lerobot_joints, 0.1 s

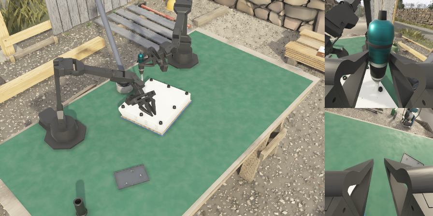R joints 59 8 106 -59 59 -103, 413 -172 169, 78 -12 -61, 6 -96 27, 20. L joints 58 3 109 91 53 70, 168 -12 271, -38 -90 -21, -92 40 -2, 31. Camera 1256 -977 1271, -51 53 -67, 73 69 -1
{"right_j1.pos": 59.1, "right_j2.pos": 8.4, "right_j3.pos": 105.7, "right_j4.pos": -59.4, "right_j5.pos": 58.5, "right_j6.pos": -102.5, "right_grip.pos": 30, "left_j1.pos": 58.0, "left_j2.pos": 2.7, "left_j3.pos": 109.1, "left_j4.pos": 91.1, "left_j5.pos": 53.4, "left_j6.pos": 70.1, "left_grip.pos": 46}

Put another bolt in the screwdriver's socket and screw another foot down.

{"right_j1.pos": 52.1, "right_j2.pos": 10.2, "right_j3.pos": 101.9, "right_j4.pos": -49.8, "right_j5.pos": 61.7, "right_j6.pos": -111.1, "right_grip.pos": 29, "left_j1.pos": 60.3, "left_j2.pos": 5.4, "left_j3.pos": 109.3, "left_j4.pos": 92.7, "left_j5.pos": 53.0, "left_j6.pos": 67.5, "left_grip.pos": 40}
